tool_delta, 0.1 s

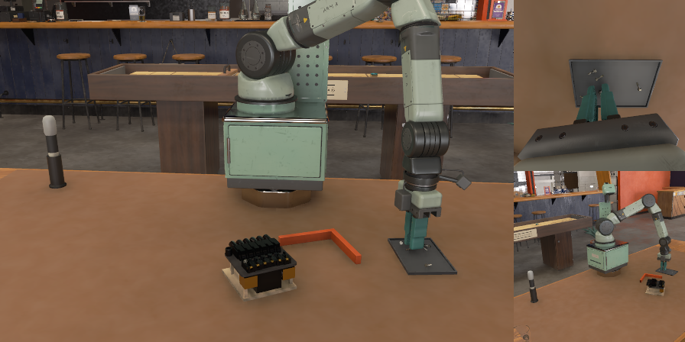R 330 479 954, 0 100 0, 21 0 -98, 12. Camera 502, 0 32 95, 100 0 0

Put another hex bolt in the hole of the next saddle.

R500500506
